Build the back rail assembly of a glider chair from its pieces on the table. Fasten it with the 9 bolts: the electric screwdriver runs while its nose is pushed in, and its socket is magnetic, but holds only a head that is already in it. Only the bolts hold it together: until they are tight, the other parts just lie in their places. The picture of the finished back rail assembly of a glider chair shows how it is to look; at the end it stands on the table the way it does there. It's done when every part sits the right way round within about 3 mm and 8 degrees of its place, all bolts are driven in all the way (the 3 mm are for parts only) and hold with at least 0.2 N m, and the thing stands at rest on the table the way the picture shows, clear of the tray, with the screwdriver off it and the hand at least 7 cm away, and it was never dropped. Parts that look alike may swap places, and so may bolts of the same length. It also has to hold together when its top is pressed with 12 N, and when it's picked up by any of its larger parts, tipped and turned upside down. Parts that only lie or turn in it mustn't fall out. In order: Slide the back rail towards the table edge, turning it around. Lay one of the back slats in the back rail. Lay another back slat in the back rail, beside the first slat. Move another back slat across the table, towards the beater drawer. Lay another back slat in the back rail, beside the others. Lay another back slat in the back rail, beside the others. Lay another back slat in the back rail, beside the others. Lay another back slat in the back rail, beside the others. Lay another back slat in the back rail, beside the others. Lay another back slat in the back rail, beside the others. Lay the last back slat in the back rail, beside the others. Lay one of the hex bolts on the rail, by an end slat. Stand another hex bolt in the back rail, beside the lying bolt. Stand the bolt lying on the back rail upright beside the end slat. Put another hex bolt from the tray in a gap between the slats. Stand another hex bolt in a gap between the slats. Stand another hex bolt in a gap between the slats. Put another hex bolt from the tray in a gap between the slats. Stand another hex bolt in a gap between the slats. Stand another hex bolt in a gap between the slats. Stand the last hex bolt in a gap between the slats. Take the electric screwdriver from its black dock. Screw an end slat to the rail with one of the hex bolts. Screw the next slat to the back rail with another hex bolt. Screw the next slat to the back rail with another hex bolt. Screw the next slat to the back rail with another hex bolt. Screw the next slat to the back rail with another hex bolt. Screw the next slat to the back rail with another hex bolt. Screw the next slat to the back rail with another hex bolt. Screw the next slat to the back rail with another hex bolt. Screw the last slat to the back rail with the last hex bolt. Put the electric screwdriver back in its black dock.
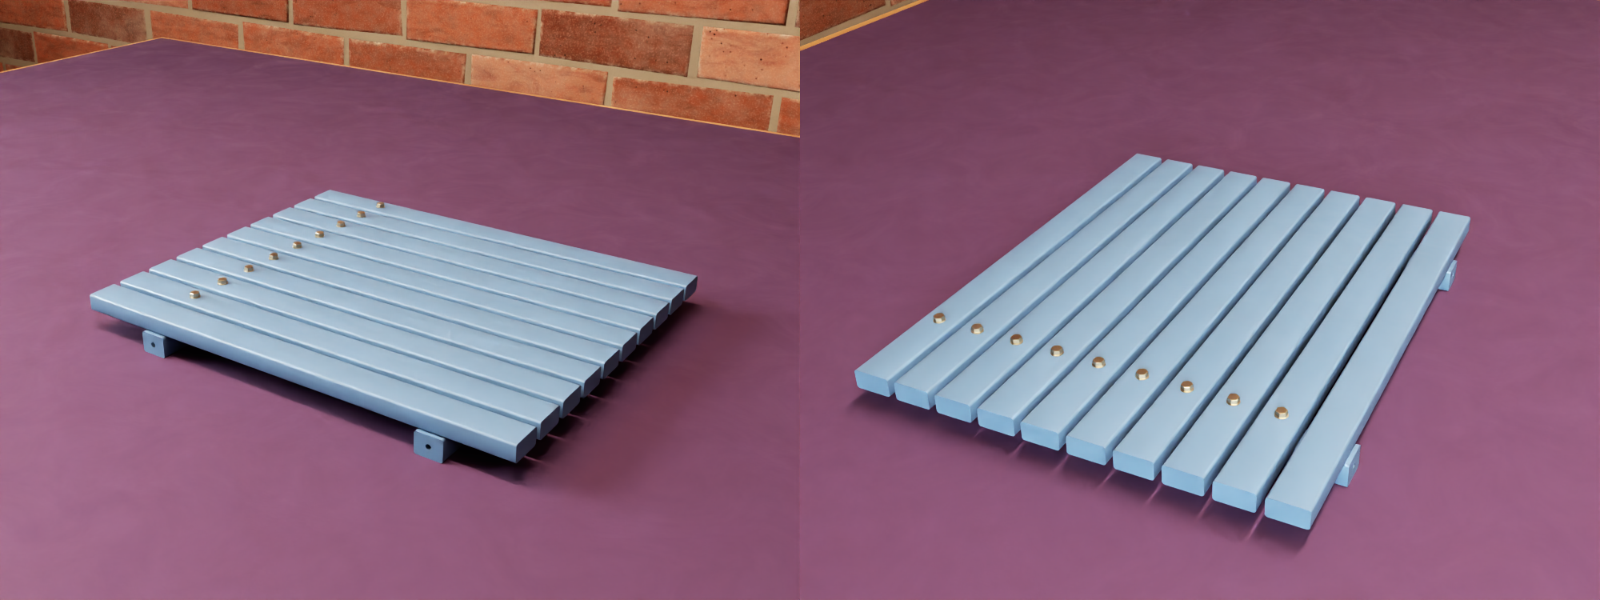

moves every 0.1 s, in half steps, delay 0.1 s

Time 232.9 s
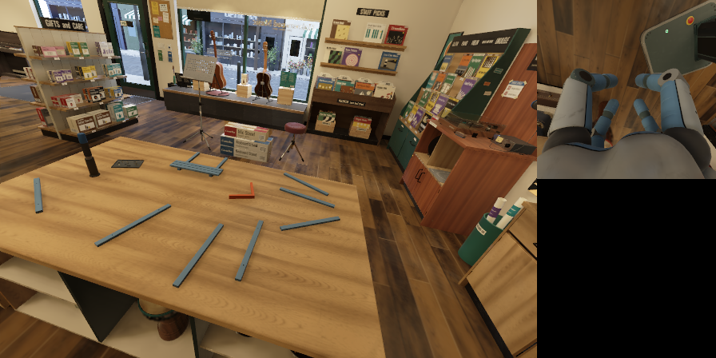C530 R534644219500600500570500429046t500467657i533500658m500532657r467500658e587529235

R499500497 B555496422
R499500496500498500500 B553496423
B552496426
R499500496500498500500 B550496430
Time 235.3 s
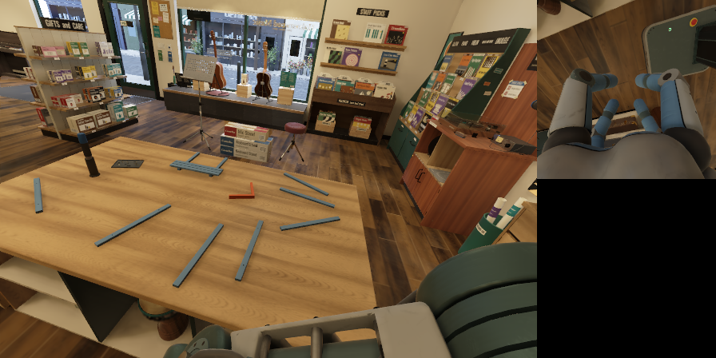C530 R484644269500600501523501403046t500467657i533500658m500532657r467500658e536529259

R499498498
hold
R500500500 B500500500
hold
E489499
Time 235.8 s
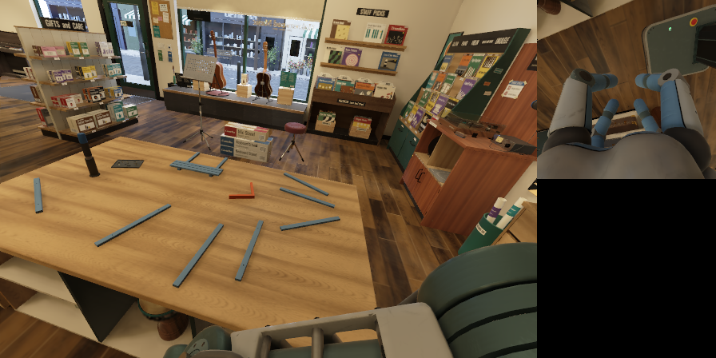C530 R484644269500600501523501403046t500467657i533500658m500532657r467500658e536529259

E463496
E429492
E398489
E380487
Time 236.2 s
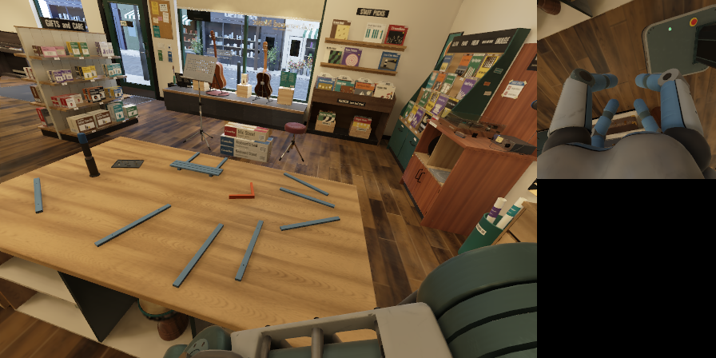C530 R484644269500600501523501403046t500467657i533500658m500532657r467500658e536529259

E379487
E395488
E427492
hold
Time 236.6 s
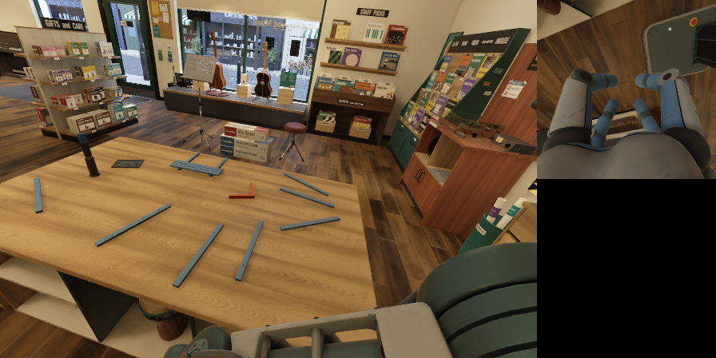C530 R484644269500600501523501403046t500467657i533500658m500532657r467500658e536529259

hold
hold
hold
hold
hold
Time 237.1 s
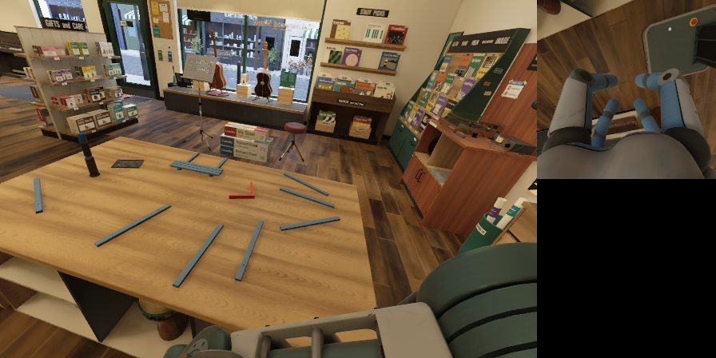C530 R484644269500600501523501403046t500467657i533500658m500532657r467500658e536529259

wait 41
E505500
E525503
E557506
E590510
E614513
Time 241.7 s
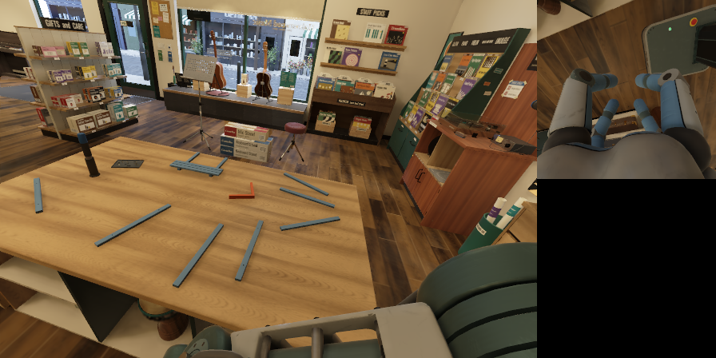C530 R484644269500600501523501403046t500467657i533500658m500532657r467500658e536529259

E623514
E614513
E588509
E552505
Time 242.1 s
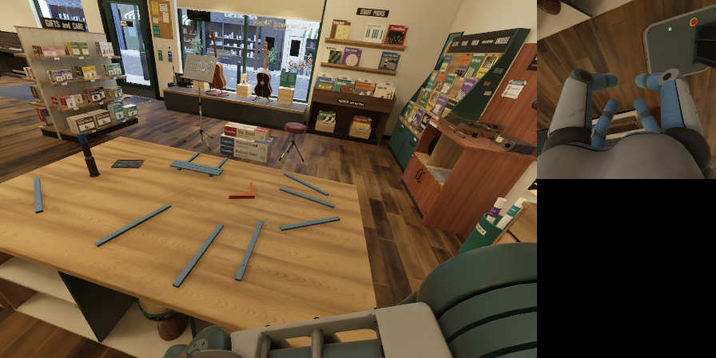C530 R484644269500600501523501403046t500467657i533500658m500532657r467500658e536529259

hold
hold
hold
hold
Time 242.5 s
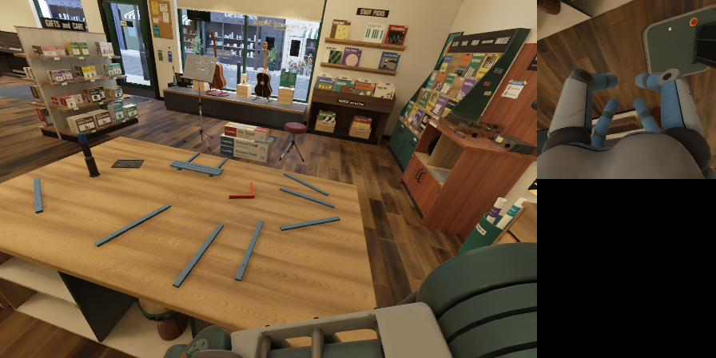C530 R484644269500600501523501403046t500467657i533500658m500532657r467500658e536529259

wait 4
B501500500
B505500500
B509500500
B514500501
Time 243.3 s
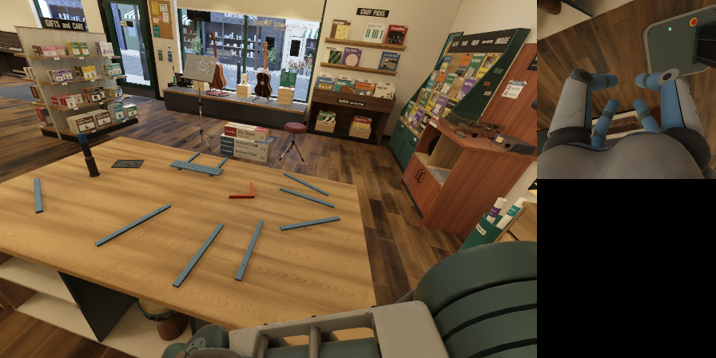C530 R482644270500600501523501403046t500467657i533500658m500532657r467500658e534529260

B519500501
R498502499 B523500502
B527500502
B532500502
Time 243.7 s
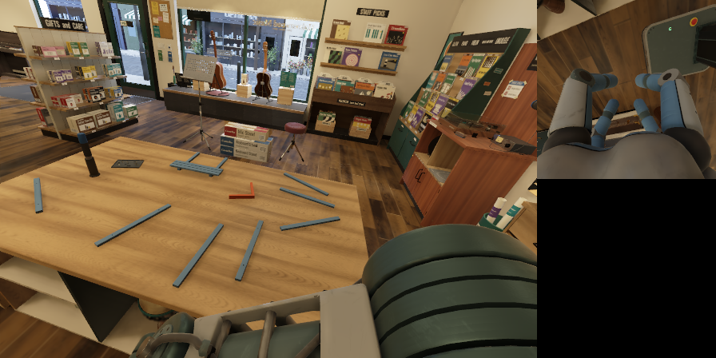C530 R474644272500600501523501403046t500467657i533500658m500532657r467500658e528529262

B536500502
B540500501
B543500501
B547500501
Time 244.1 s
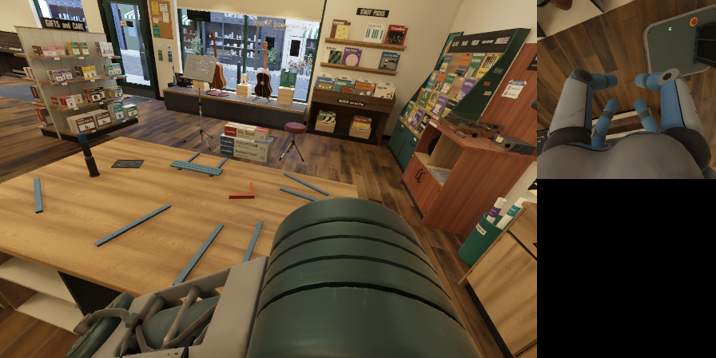C530 R458644277500600501523501403046t500467657i533500658m500532657r467500658e512529266

B551500501
B554500501
B557500501
B560500501
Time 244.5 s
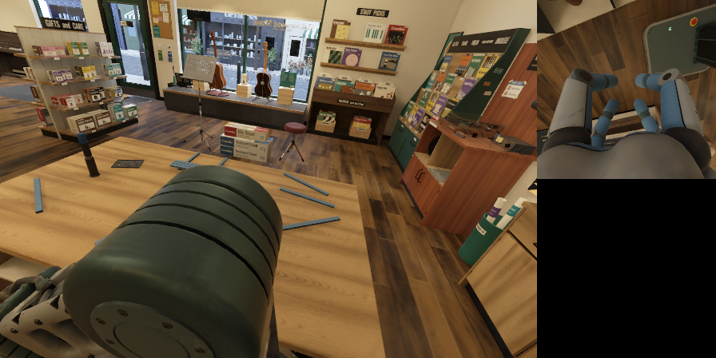C530 R436644283500600501523501403046t500467657i533500658m500532657r467500658e491529272

B563500501
B565500501
R501500502 B567500500
B569500500
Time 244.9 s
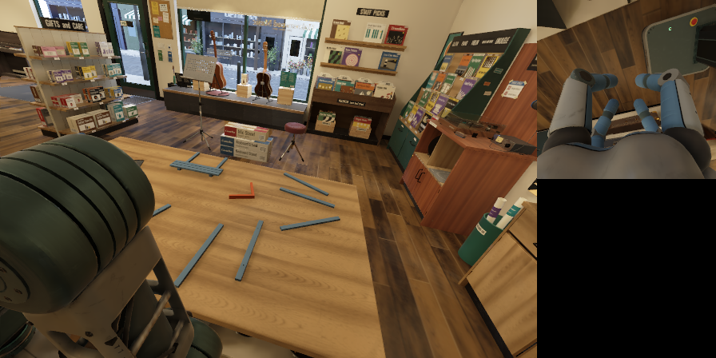C530 R409644291500600501524501403046t500467657i533500658m500532657r467500658e464529280

B570500501
R499500498 B571500501
B573500501
B574500501
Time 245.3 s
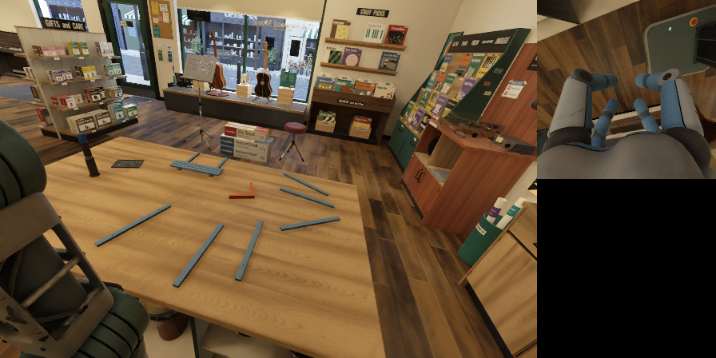C530 R375644301500600501524501403046t500467657i533500658m500532657r467500658e426529291

R498500501 B573500501
B573500501
B574500501
B573500501
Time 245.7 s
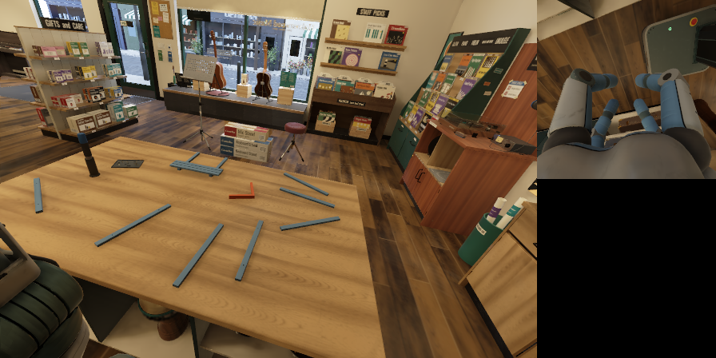C530 R347644308500600501524501403046t500467657i533500658m500532657r467500658e402529298

B572500501
B571500501
B570500501
B568500501
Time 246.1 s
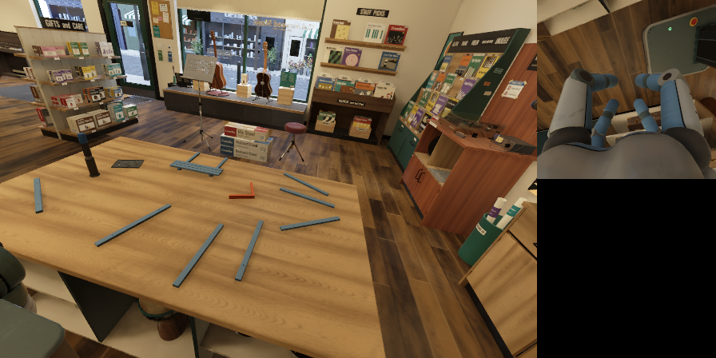C530 R316644317500600501524501403046t500467657i533500658m500532657r467500658e371529306

B566500501
B564500501
R501500502 B561500500
B558500500
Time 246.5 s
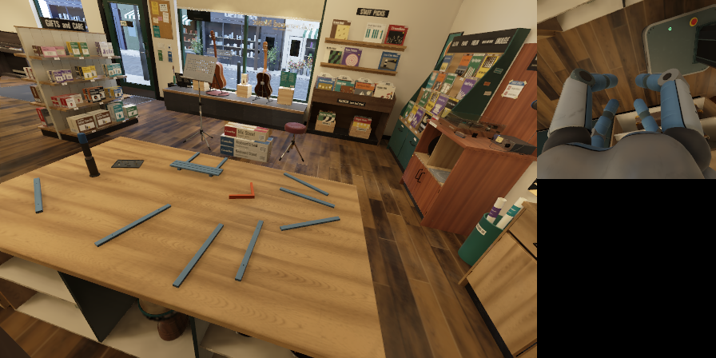C530 R284644326500600501525500403046t500467657i533500658m500532657r467500658e336529316

B556500501
B553500501
R499500498 B549500501
R502498499 B546500500
